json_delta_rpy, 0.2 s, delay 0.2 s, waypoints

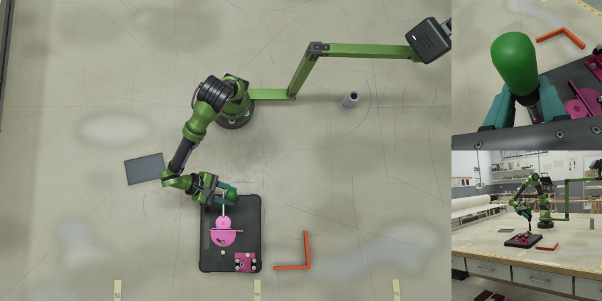R 349 -11 176, 22 82 -53, 97 -25 0, 36. Camera 417 -34 1364, -18 1 -98, 0 100 1

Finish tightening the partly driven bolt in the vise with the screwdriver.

{"arm": {"position": {"x": -0.9, "y": -1.6, "z": -13.2}, "rotation": {"roll": -0.3, "pitch": 0.4, "yaw": 0.2}, "grip": 0.22}}
